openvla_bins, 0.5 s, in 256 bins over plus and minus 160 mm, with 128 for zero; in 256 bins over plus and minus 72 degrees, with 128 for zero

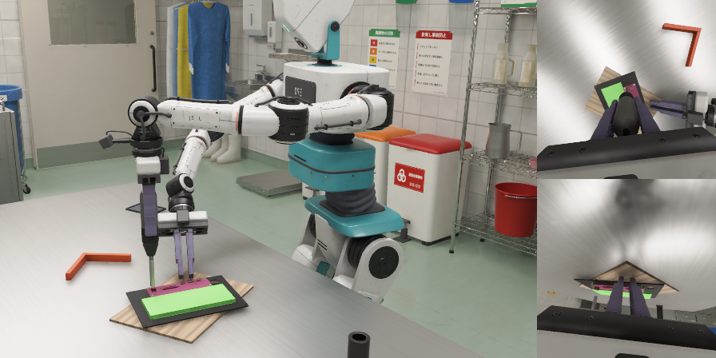R -206 234 1451, 14 82 -56, 98 -4 19, 13. L -264 106 1294, -1 96 27, -24 -27 93, 38. Base. Camera 1400, 1 -96 -27

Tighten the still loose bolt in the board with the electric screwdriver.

128 128 128 128 128 128 27 116 125 151 128 128 128 56 128 128 128
